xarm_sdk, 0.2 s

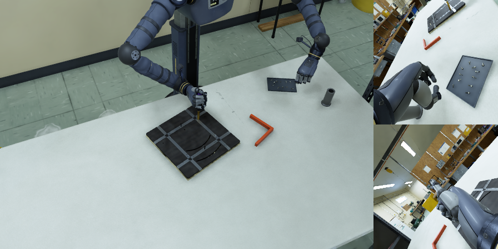R 435 -297 189, 79 60 11, 58 -80 16, 0, tips 67 94 80, 22 35 69, 6 30 60, -11 27 57, -28 41 72. L 556 190 73, 1 0 -100, -22 97 0, 1, tips 17 -35 106, 18 -59 108, 6 -44 74, -10 -40 66, -21 -39 59. Base. Camera 1246 -1119 1369, -49 41 -77, 64 77 0
right.set_servo_cartesian([434.6, -297.3, 188.5, 55.8, -78.9, 160.8])
right.set_gripper_position(0)
right.move_thumb(67.3, 94.3, 79.8)
right.move_index(21.7, 35.5, 68.8)
right.move_middle(5.8, 30.3, 60.4)
right.move_ring(-10.7, 26.9, 56.8)
right.move_little(-27.8, 41.3, 72.2)
left.set_servo_cartesian([555.7, 189.8, 73.4, -180.0, 0.3, -167.0])
left.set_gripper_position(8)
left.move_thumb(17.4, -35.1, 106.0)
left.move_index(18.2, -58.5, 108.0)
left.move_middle(6.2, -43.6, 74.3)
left.move_ring(-9.9, -39.9, 66.0)
left.move_little(-21.1, -38.6, 59.5)
base.move(0.0, 0.0, 0.0)

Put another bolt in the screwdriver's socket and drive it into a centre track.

right.set_servo_cartesian([434.2, -299.4, 183.1, 53.2, -78.7, 163.3])
right.move_thumb(64.0, 96.0, 80.1)
right.move_index(21.7, 35.9, 65.4)
right.move_middle(5.3, 32.4, 58.6)
right.move_ring(-11.7, 28.5, 53.9)
right.move_little(-27.9, 41.2, 70.5)
left.set_servo_cartesian([556.5, 188.9, 73.0, -180.1, 0.3, -167.0])
left.move_thumb(17.3, -35.4, 106.4)
left.move_index(18.3, -58.0, 108.0)
left.move_middle(6.1, -44.1, 74.2)
left.move_ring(-9.8, -39.9, 65.8)
left.move_little(-20.9, -38.6, 59.5)
